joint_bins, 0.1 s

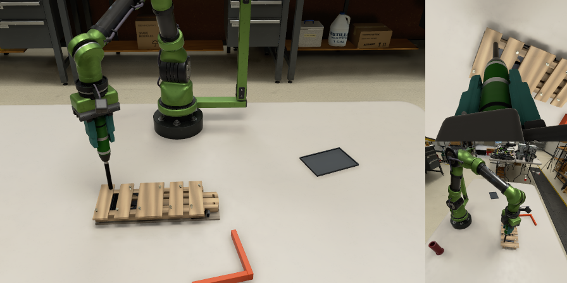R joints 12 16 -13 96 -19 81 97, 377 -158 201, 0 0 -100, -57 82 0, 31. Camera 1177 86 723, -83 2 -56, 3 100 0

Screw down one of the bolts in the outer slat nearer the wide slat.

128 128 128 128 128 128 128 1
